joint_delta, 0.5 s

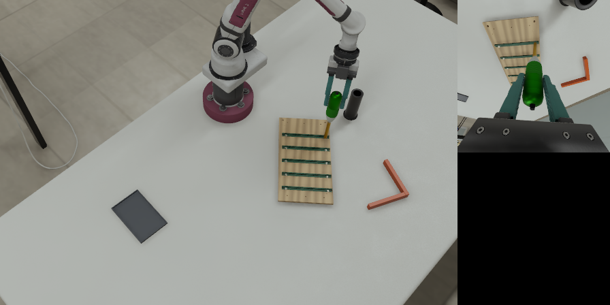R joints -34 15 116 -43 63 93, 324 116 187, 19 -29 -94, 86 52 1, 35. Camera 769 -769 1345, -39 39 -83, 71 71 0

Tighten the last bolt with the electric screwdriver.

R501504501501497502465
